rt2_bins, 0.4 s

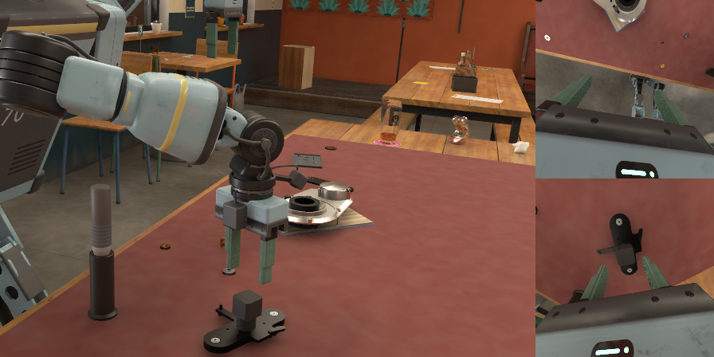R 630 -144 117, 1 1 -100, 91 -42 1, 60. L 376 336 395, 0 0 -100, 0 -100 0, 110. Base. Camera 914 -991 532, -28 91 -29, 95 31 6

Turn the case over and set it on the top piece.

0 128 128 114 128 130 124 117 128 128 128 128 128 128 0 128 128 128
